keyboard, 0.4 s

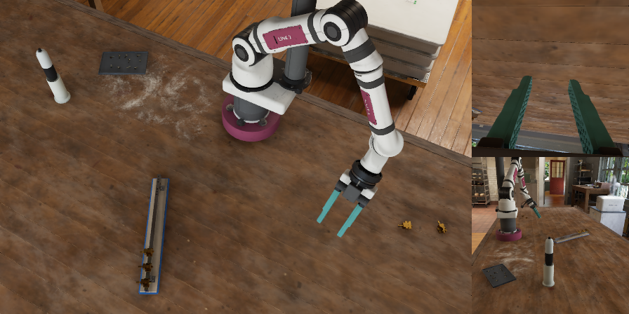R 220 1028 483, -39 83 -40, 79 8 -60, 46. Camera 1848, -1 84 55, 100 1 0

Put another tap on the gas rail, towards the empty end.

> d80 f1 w17 k4 q14
